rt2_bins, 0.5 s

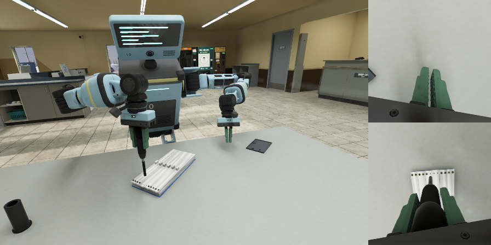R 574 -98 203, 6 -3 -100, -58 -81 -1, 34. L 390 347 69, 30 -9 -95, -32 -95 -1, 5. Base. Camera 1173 -84 474, -92 23 -32, 25 97 -4

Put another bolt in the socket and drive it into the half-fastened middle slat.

0 128 128 128 128 128 128 254 119 171 126 133 145 200 235 128 128 128
